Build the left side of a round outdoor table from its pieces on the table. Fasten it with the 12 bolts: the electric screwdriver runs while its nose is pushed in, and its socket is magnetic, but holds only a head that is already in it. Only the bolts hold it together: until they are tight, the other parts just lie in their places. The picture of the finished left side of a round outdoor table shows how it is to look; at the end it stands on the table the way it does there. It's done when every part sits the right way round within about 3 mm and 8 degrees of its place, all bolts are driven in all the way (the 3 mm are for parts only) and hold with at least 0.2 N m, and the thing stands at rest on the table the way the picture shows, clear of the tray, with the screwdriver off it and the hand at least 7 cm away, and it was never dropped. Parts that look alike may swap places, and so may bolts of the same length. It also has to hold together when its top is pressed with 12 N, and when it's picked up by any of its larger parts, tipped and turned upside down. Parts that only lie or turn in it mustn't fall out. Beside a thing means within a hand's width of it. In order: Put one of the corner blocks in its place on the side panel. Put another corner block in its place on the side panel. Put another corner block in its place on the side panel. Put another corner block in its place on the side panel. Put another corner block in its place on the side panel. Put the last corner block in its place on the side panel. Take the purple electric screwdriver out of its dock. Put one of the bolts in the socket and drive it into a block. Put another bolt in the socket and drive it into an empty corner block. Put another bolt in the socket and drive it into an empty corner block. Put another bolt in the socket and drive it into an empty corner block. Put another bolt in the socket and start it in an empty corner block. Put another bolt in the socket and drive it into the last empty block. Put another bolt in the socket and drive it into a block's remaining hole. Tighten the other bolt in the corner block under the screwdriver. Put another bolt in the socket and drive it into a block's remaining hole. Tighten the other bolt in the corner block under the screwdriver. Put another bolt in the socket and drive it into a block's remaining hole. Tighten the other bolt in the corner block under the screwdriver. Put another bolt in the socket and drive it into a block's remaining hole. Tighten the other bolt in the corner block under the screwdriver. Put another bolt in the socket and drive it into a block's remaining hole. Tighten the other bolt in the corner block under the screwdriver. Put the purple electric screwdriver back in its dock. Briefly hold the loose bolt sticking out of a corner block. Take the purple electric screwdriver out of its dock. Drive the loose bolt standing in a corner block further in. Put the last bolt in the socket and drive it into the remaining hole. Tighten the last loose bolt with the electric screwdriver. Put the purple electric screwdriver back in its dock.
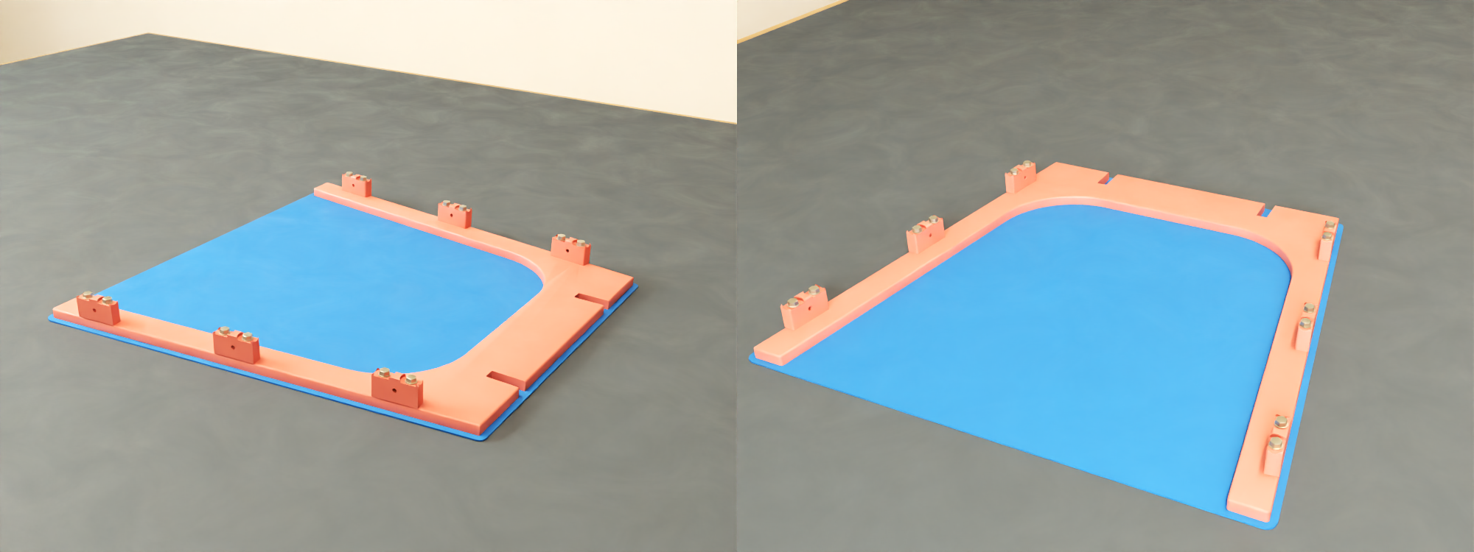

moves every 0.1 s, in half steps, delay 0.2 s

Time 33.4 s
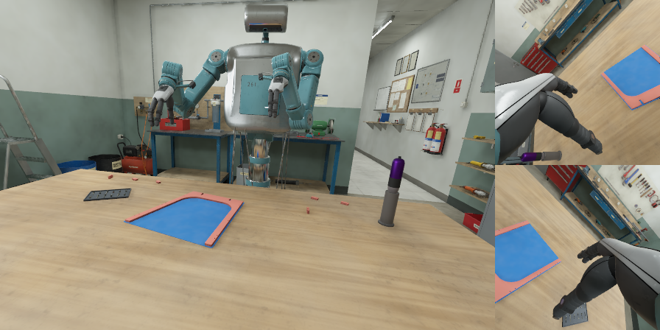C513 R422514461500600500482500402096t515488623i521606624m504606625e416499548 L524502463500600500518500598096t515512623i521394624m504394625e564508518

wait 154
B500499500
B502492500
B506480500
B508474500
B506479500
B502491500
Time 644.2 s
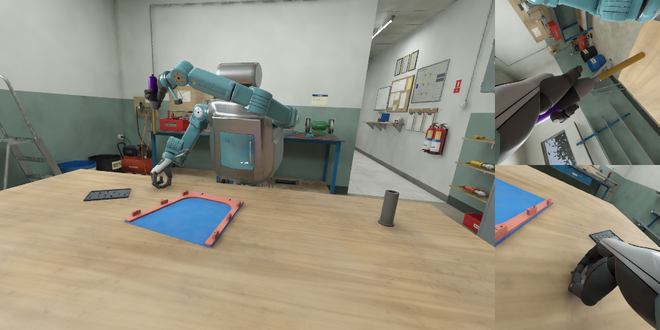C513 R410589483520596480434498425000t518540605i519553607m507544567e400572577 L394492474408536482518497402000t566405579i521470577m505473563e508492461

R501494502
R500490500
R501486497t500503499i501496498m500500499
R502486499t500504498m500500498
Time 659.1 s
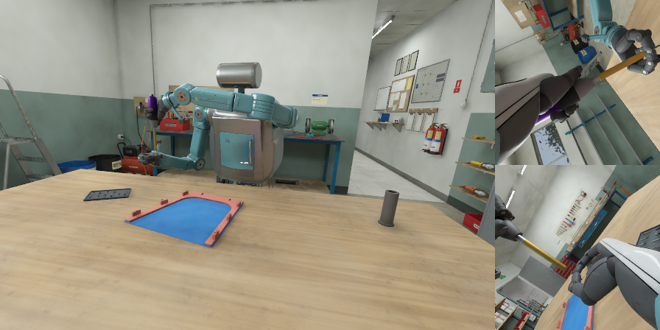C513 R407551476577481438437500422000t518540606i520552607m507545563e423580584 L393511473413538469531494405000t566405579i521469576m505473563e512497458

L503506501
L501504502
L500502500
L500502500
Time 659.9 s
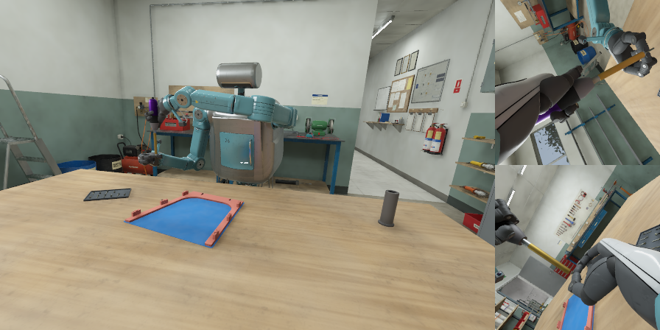C513 R407551476577481438437500422000t518540606i520552607m507545563e423580584 L394514473413538469531494405000t566405579i521469576m505473563e512498458

L502500499
hold
L500500500
hold
L501500502
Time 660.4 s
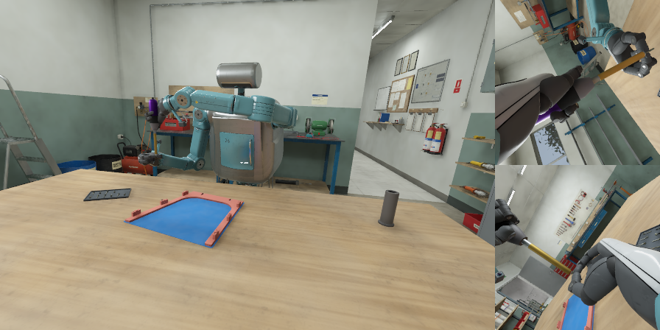C513 R407551476577481438437500422000t518540606i520552607m507545563e423580584 L393514473413538469531494405000t566405579i521469576m505473563e512499458

L501500502
L500500500
L498500501
hold
L499500503
hold
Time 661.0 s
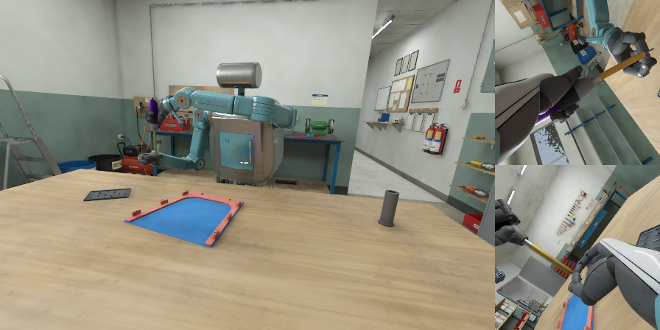C513 R407551476577481438437500422000t518540606i520552607m507545563e423580584 L393514473413538469531494405000t566405579i521469576m505473563e512499458

L500500500
L500500500
hold
hold
L500500500
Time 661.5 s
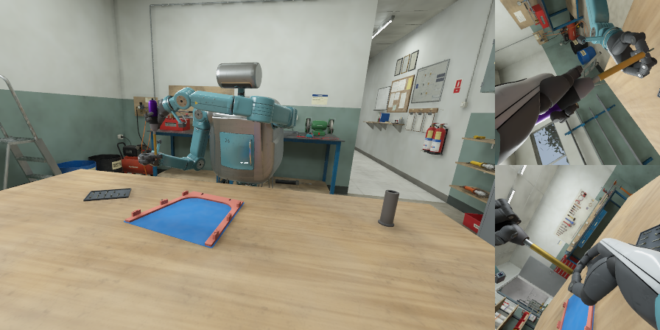C513 R407551476577481438437500422000t518540606i520552607m507545563e423580584 L393515473413538469531494405000t566405579i521469576m505473563e512499458

hold
Rt501505497 L498500501
L499500503
hold
hold
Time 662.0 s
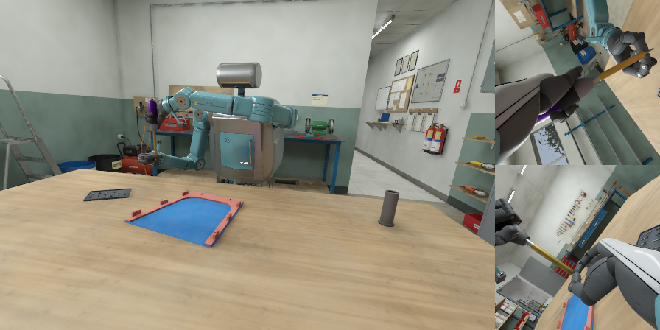C513 R407551476577481438437500422000t518540606i520552607m507545563e423580584 L393515474413538469531494405000t566405579i521470576m505473563e511499458

L500500500
L500502500
hold
L500498500
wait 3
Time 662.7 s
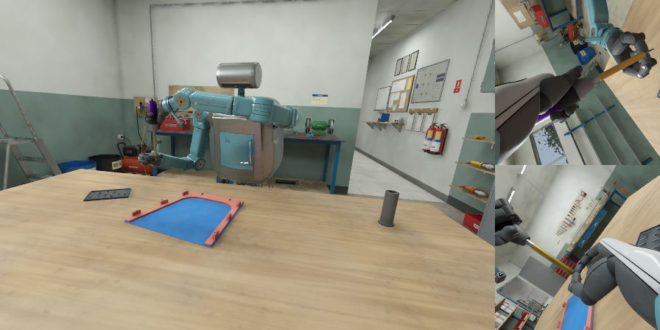C513 R407551476576481438437500422000t518540606i520552607m507545563e423580584 L393515474413538469531494405000t566405579i521470576m505473563e511499458

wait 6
L500496500
hold
L500496500
L500496500
hold
hold
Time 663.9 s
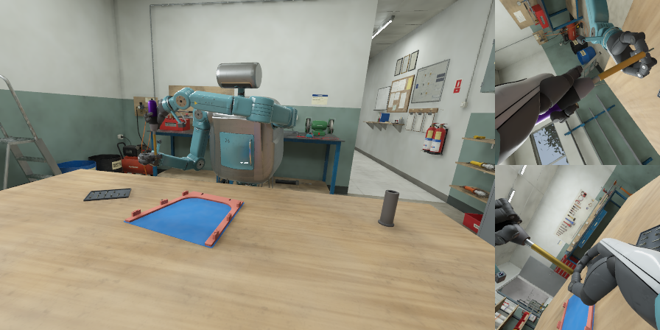C513 R407551476577481438437500422000t518540606i520552607m507545563e423580584 L393515474413538469531494405000t566405579i521469576m505473563e511499458

Ri500496498
hold
hold
hold
